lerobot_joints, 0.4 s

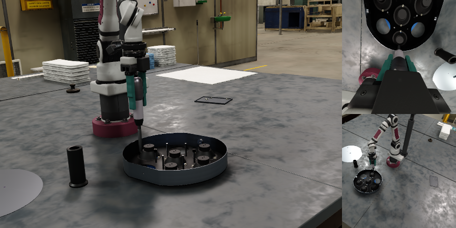R joints 19 8 127 -14 53 -45, 275 -96 164, -1 0 -100, 21 -98 0, 35. Camera 1169 -741 435, -73 63 -27, 66 75 -5
{"j1.pos": 19.2, "j2.pos": 8.2, "j3.pos": 126.5, "j4.pos": -13.9, "j5.pos": 53.2, "j6.pos": -45.1, "grip.pos": 44}

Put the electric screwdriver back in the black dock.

{"j1.pos": 17.5, "j2.pos": 7.6, "j3.pos": 127.1, "j4.pos": -15.7, "j5.pos": 52.7, "j6.pos": -42.0, "grip.pos": 1}
